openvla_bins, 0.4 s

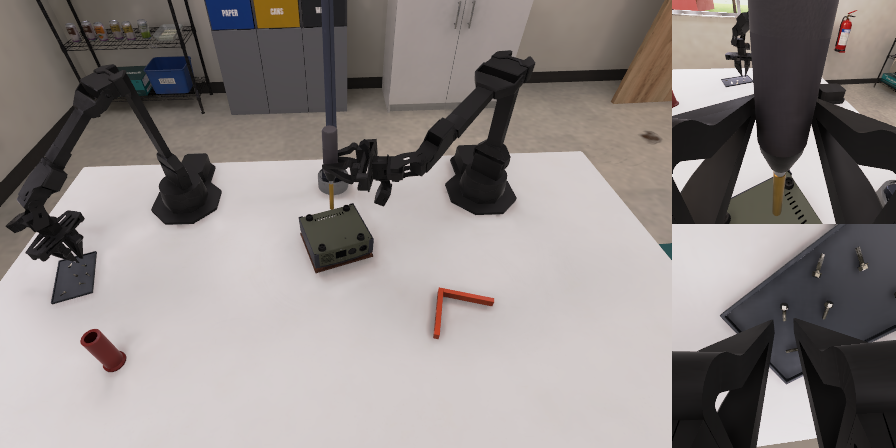R -697 90 1015, 2 70 71, -19 70 -68, 14. L -16 -141 874, -97 -4 24, 20 -70 68, 35. Camera 810, -2 -70 -71

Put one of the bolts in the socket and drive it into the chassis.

128 134 133 129 128 128 53 128 128 128 128 128 128 95
